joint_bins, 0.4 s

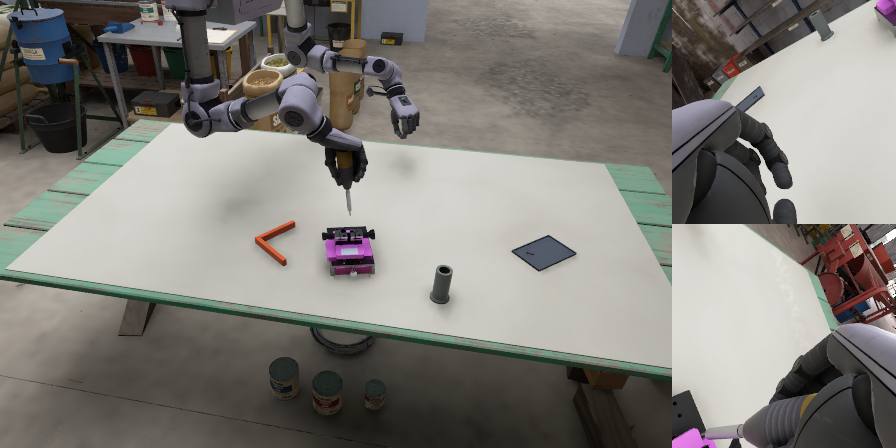R joints -5 4 122 28 -81 -56, 439 -221 230, 26 -11 -96, 54 84 5, 25, tips 15 22 124, 22 64 125, 5 61 126, -12 56 122, -30 57 109. L joints -11 18 105 48 -56 -44, 419 270 123, 14 -11 -98, -76 63 -17, 1, tips 16 -35 108, 22 -58 110, 5 -43 74, -11 -40 66, -27 -38 59. Torso joints 605. Base. Camera 851 -1183 827, -34 74 -58, 90 43 1

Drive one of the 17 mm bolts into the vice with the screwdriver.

127 121 127 94 121 140 27 128 128 128 128 128 128 128 128 128 128 128 128 128 128 128 128 128 128 128 128 128 2 128 128 128 128 128 128 128 128 128 128 128 128 128 128 128 128 128 128 128
